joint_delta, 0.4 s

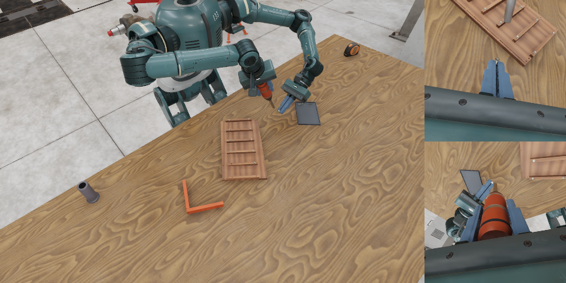R joints 113 27 -103 99 -59 60 -80, 442 16 262, 0 47 -88, -57 -72 -38, 36. L joints 61 57 -76 100 -62 53 -70, 445 133 92, 0 -77 -64, -100 4 -5, 2. Torso joints 343. Base. Camera 920 -545 851, -54 36 -76, 62 78 -7

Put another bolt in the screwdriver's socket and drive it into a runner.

R493495496503491488506464 L475503510511535473507499 B500500500
